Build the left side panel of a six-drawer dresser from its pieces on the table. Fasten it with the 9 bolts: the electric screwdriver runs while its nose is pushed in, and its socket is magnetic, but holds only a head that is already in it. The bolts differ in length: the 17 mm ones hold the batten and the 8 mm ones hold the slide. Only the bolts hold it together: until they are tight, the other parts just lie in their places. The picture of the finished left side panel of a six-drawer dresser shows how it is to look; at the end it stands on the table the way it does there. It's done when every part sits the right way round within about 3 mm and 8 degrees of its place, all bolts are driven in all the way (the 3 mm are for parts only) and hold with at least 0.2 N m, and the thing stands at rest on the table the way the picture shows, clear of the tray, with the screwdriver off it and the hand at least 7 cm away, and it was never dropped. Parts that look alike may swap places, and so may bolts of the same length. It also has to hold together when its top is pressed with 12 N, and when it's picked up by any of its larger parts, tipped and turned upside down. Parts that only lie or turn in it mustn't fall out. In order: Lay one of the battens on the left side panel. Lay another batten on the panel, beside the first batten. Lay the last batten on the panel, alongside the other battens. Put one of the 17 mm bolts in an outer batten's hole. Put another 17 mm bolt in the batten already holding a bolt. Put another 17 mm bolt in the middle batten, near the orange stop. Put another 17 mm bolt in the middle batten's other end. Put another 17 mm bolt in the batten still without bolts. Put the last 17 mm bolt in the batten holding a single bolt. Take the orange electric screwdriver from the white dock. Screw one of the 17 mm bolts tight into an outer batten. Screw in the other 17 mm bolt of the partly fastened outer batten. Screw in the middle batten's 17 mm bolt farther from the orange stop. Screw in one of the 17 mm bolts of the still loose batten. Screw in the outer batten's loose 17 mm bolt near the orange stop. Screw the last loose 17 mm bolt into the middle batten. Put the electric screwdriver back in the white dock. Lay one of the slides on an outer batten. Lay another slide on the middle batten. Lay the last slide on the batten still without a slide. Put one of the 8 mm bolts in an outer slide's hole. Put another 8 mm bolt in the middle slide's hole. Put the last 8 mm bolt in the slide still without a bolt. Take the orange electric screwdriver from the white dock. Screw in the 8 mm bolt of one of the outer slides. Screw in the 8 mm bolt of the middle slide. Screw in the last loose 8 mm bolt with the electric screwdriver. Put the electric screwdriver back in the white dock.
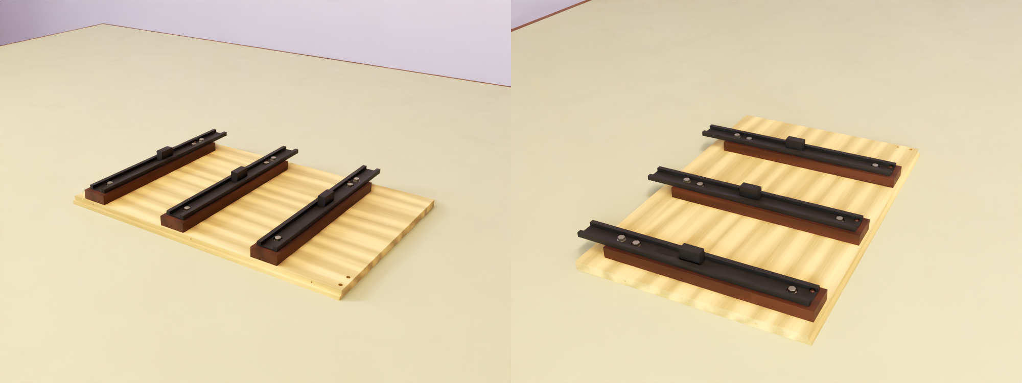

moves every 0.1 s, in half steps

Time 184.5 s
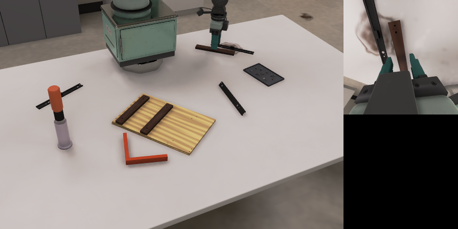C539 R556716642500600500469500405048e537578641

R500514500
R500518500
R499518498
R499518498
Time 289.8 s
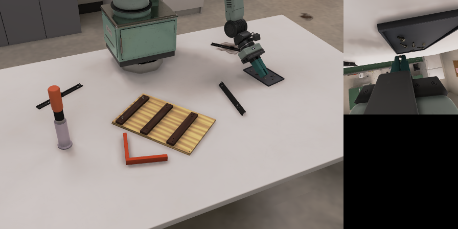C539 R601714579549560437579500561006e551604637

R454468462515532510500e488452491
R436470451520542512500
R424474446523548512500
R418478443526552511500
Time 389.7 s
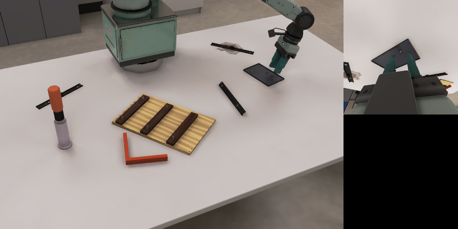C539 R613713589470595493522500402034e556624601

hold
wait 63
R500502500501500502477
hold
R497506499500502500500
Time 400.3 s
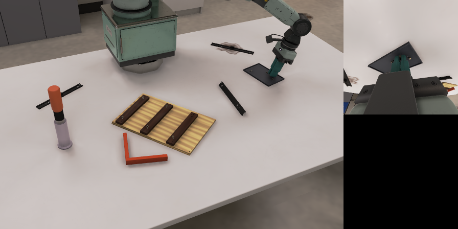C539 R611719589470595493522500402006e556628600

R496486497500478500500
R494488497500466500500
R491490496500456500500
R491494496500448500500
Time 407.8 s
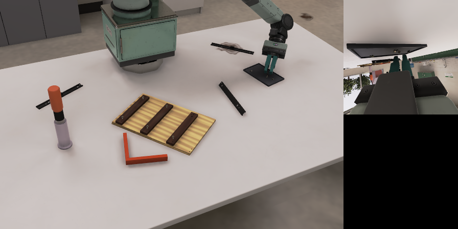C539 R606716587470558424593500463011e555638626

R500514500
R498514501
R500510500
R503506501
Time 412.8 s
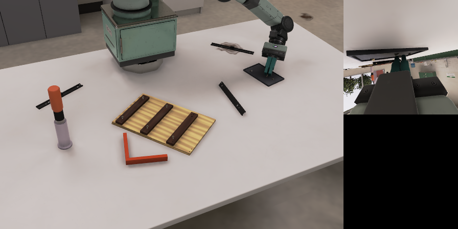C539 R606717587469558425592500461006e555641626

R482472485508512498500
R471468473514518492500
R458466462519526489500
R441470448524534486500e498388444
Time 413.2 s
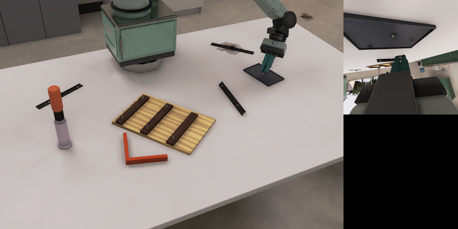C539 R598711580462568438585500447006e557624620

R431476438527540483500
R430480436527542478500
R429482439526542477500
R428486437524544473500
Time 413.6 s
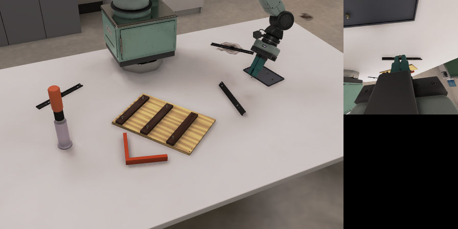C539 R583707566459584465565500424006e553601603

R428490437521544472500
R425488434518544471500
R425488439518542470500
R420492434514542467500
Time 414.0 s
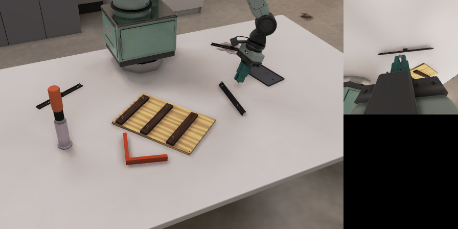C539 R567705553472595488537499407006e542585584

R419496433512542468500
R421498436509542467500
R425498439506542465500
R423498435503544464500
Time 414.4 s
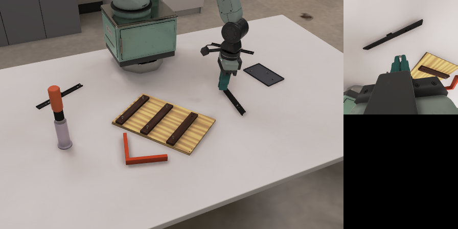C539 R551704539495600499506499400006e525575566

R425500434500544463500
R422504438498544463500
R421510441494544464500
R425514443493542467500
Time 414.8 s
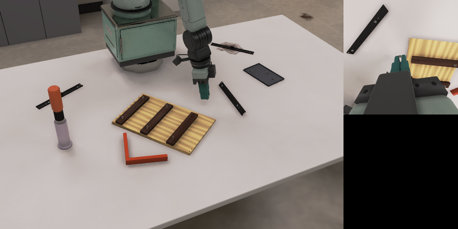C539 R534706525521598494473500404006e501572548

R431518447490538469500
R447520458491530475500
R459522468492524482500
R475520480494514490500
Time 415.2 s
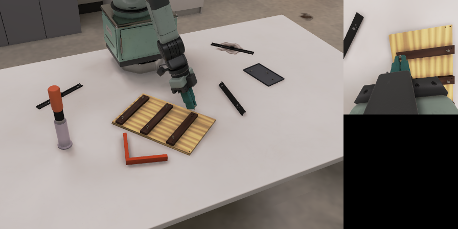C539 R524709517534592483454500411006e479578535

R487518489497508495500
R494514494
R498508497
R500504500
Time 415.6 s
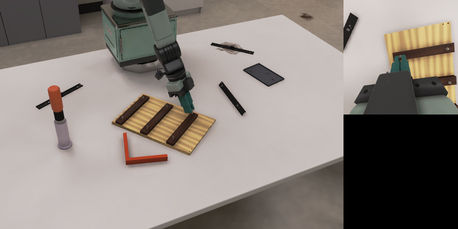C539 R522712515536591480451500413006e476581533

hold
hold
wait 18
R500504500
R500508500
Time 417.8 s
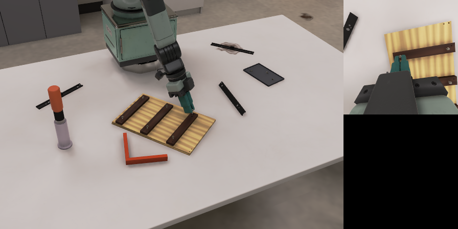C539 R522713516535591480451500413006e476582533

R503510501
R503510501
R500508500
R500506500
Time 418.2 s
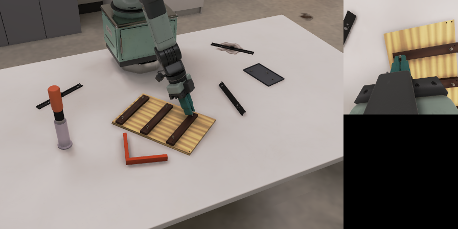C539 R523715516535591481451500413006e477583532

R500506500
hold
R500504500
hold
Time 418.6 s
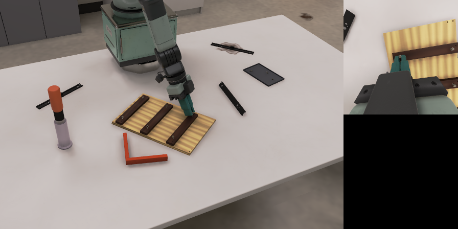C539 R523716516536591480451500413006e477584531

R500500500
hold
hold
hold
hold
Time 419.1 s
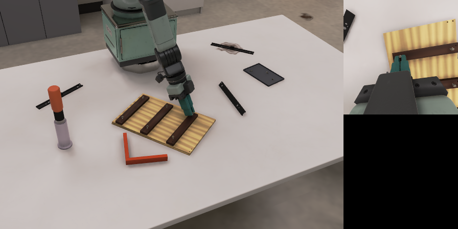C539 R523716516535591480451500413006e477584531

hold
hold
hold
hold
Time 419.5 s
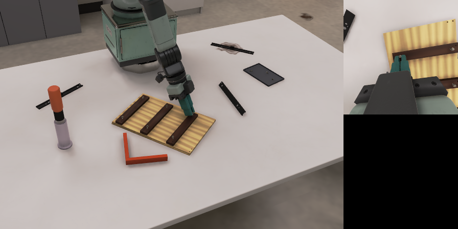C539 R523716516535591480451500413006e477584531

hold
hold
hold
hold
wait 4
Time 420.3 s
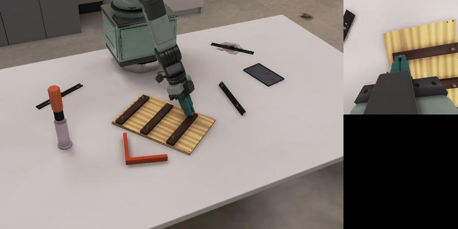C539 R523716516535591480451500413006e477584531

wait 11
R500498500
hold
R500498500
R498498501
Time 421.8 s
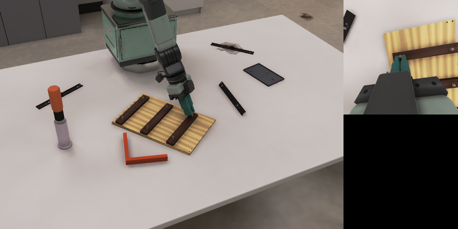C539 R523715516535591480451500413006e477584531

hold
hold
R500502500
hold
R500502500
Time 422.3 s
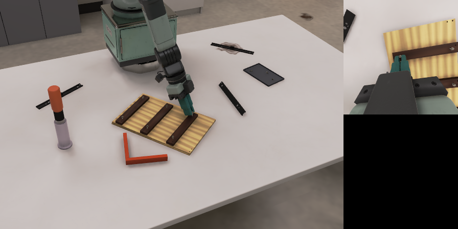C539 R523715516535591480451500413006e477584531

R498502501
hold
hold
R500502500
hold
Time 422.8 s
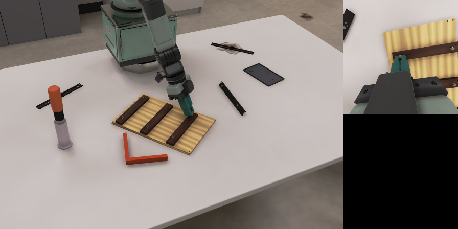C539 R522716516535591480451500413006e477584531

hold
R502502499
hold
R500502500
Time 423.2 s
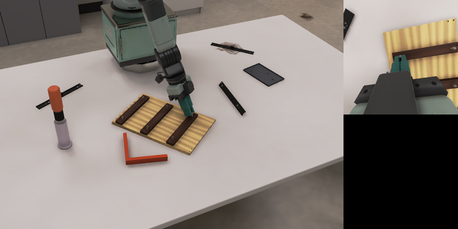C539 R523716516535591480451500413006e477585531

hold
hold
hold
hold
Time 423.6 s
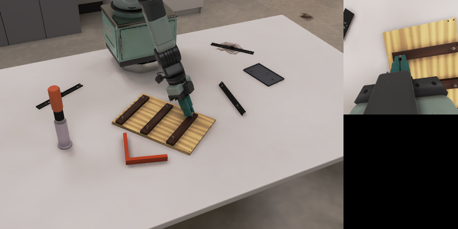C539 R522716516535591480451500413006e477585531

hold
hold
hold
R500500500500500500524
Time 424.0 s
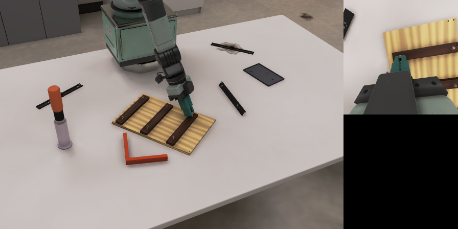C539 R522716516535591480451500413006e477585531

hold
hold
hold
hold
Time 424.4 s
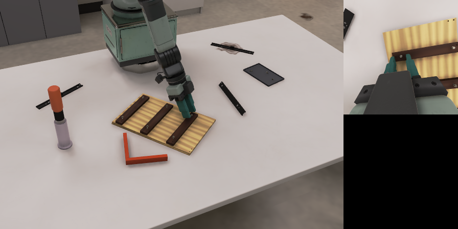C539 R522716516535591480451500413030e477585531

hold
hold
hold
hold
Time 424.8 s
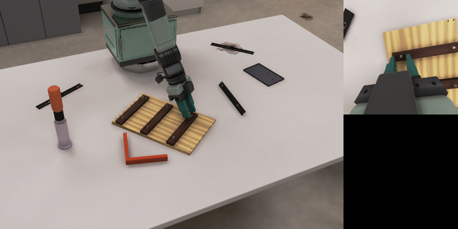C539 R522716516535591480451500413030e477585531

hold
hold
hold
hold
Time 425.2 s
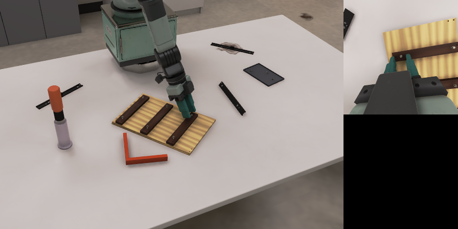C539 R522716516535591480451500413030e477585531

hold
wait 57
R500498500
R500494500
R497486499
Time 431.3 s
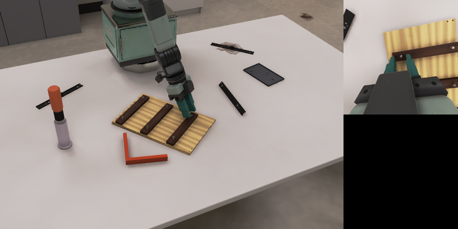C539 R522715516535591480451500413030e477584531

R492474498
R486458496501502502500
R477442492501504502500
R468430488502506503534
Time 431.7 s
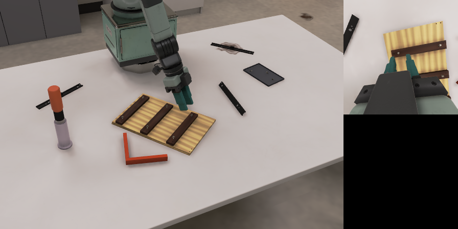C539 R519705515534592480450500414030e474576536

R457420485503510505500
R449414482503512505500
R441412480505512504500
R435416477506512506500
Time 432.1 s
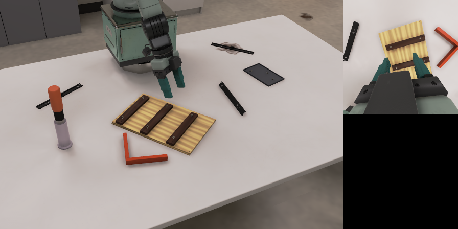C539 R507687511529594480442500418064e466561548

R431424474507514508500
R424428474507516508500
R418430472507516508500
R418434472507516508500
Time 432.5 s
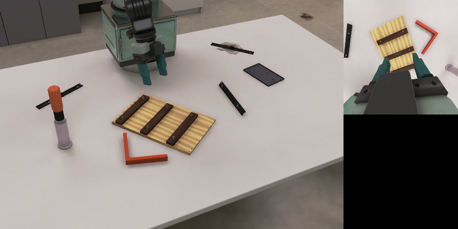C539 R491671505521596481433500425064e458551560

R416438471507518508500
R410444470507518508500
R406450467507518508500
R403456465508520507500
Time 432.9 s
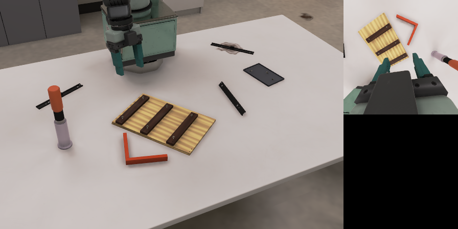C539 R471659498514598484424500435064e455547567

R404464464508520507500
R402472463509520509500
R396476464511520508500
R397484468510520506500
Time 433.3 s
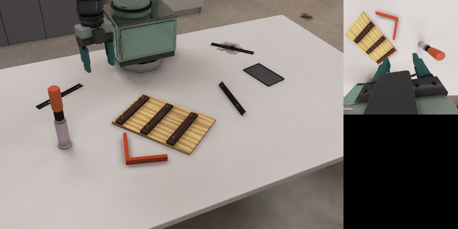C539 R449653490507599490415501448064e450549565

R398496469510520506500
R400506468510520506500
R403518469510520506500
R415528474507518505500
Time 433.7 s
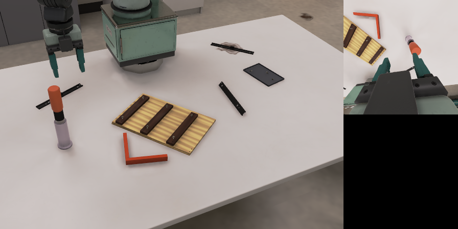C539 R428655484502600497408501461064e444557557

R431534479506514503500
R450532484504510503500
R466524489504506503500
R483514494501504502500
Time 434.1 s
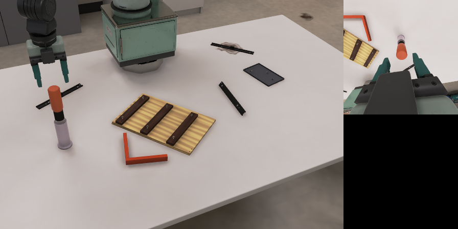C539 R419661481500600500406501467064e439564550

hold
hold
hold
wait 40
R500502500
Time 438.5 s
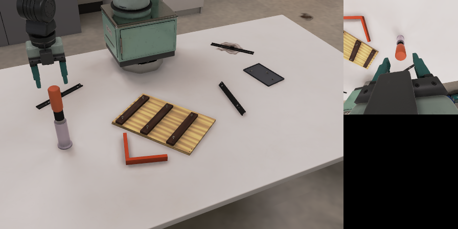C539 R418662481500600500405500468064e439565550

R500508500
R500518500
R502532499
R502544499
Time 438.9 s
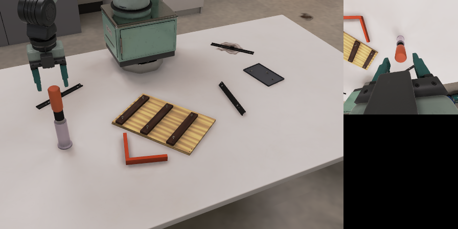C539 R418665480500600500405500468064e438566549

R502552499
R503554496
R503552496
R501544497
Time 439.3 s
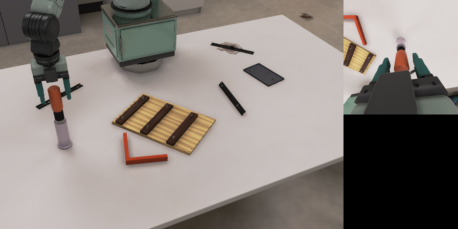C539 R419677480500600500405500468064e437571544

R500534500
R498524501
R498518501
R498514501
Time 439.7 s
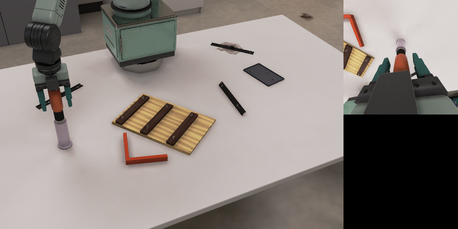C539 R419683480500600500405500468064e436574542

R498510501
R500506500
hold
hold
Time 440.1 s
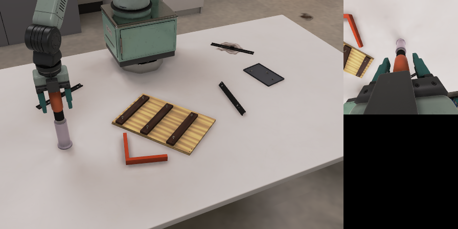C539 R419684480500600500405500468064e436575542

R500500500500500500460
R500500500500500500460
R500500500500500500460
R500500500500500500460
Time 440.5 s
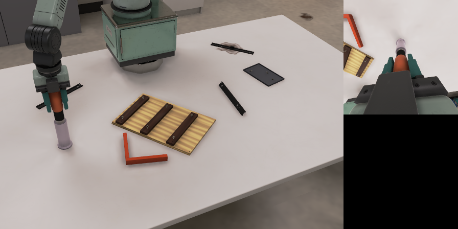C539 R418684480500600500405500468035e436575542

R500500500500500500461
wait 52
R500500500
R500496500
R500490500
R500476500
